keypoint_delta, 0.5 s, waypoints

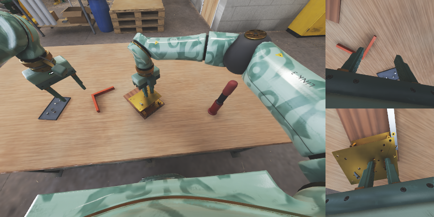R -68 404 352, 0 100 -1, 73 1 68, 25. L -354 325 284, 0 100 0, -64 0 -77, 70. Base. Camera 507, 0 84 54, 100 0 0

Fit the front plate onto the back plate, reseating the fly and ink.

R508507512518500517480499482 L500500500 B500500500
